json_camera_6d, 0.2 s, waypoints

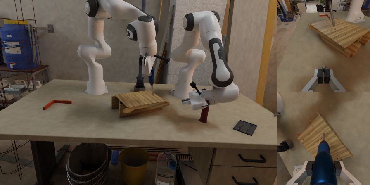R 65 -118 1000, 13 81 58, -24 59 -77, 37. L 259 55 1031, -95 19 24, 18 -32 93, 2. Camera 515, 5 -94 -33
{"right": {"position": [0.065, -0.118, 1.000], "rotation": [0.962, 0.038, -0.270, -0.240, 0.589, -0.771], "gripper": 0.037}, "left": {"position": [0.259, 0.055, 1.031], "rotation": [-0.259, -0.928, -0.268, 0.175, -0.318, 0.932], "gripper": 0.002}}

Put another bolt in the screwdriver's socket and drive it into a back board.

{"right": {"position": [0.108, -0.126, 0.993], "rotation": [0.948, -0.071, -0.309, -0.233, 0.505, -0.831], "gripper": 0.027}, "left": {"position": [0.259, 0.055, 1.031], "rotation": [-0.260, -0.928, -0.268, 0.175, -0.318, 0.932], "gripper": 0.000}}
